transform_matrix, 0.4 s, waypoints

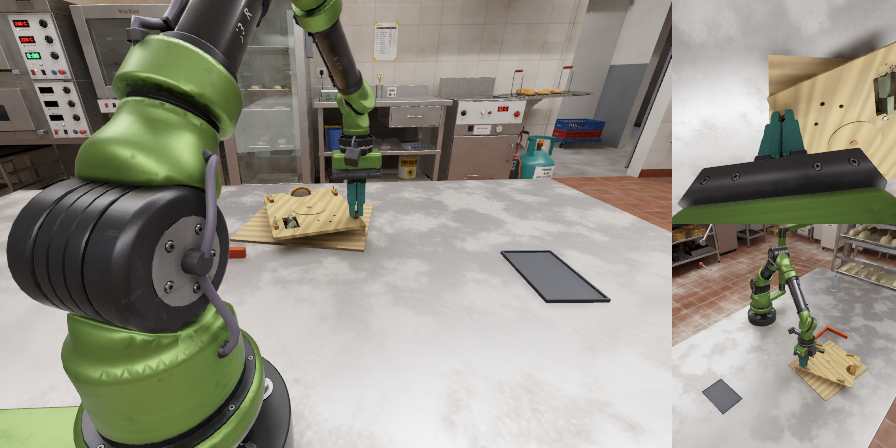R 440 -182 59, 0 -1 -100, -2 100 -1, 6. Camera -174 -122 314, 90 -2 -43, -3 -100 -1
matrix: -1.000 -0.018 -0.003 0.440 -0.018 1.000 -0.010 -0.182 0.003 -0.010 -1.000 0.059; gripper: 0.006

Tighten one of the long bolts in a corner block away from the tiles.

matrix: -0.796 0.605 -0.005 0.440 0.605 0.796 -0.001 -0.177 0.004 -0.004 -1.000 0.059; gripper: 0.004
